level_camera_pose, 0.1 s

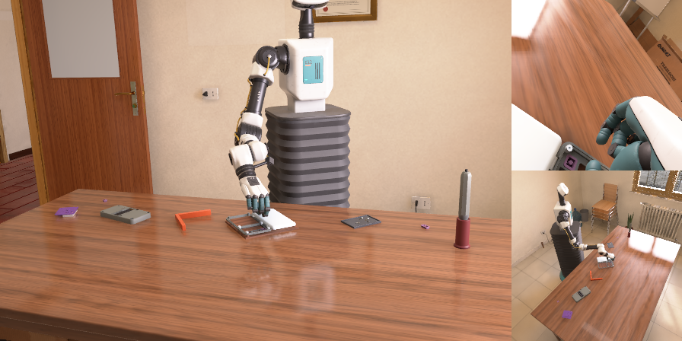R -4 596 1694, 3 99 -10, 42 -10 -90, 9, tips 17 29 106, 18 64 108, 6 43 74, -10 41 66, -22 39 59. Base. Camera 653, -1 25 97, 100 4 0
R499649674503599490542490410009t500500500i500500500m500500500r500500500l500500500 B500500500

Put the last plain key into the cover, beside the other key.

R494647677501600491534491406013t500498500i500502500
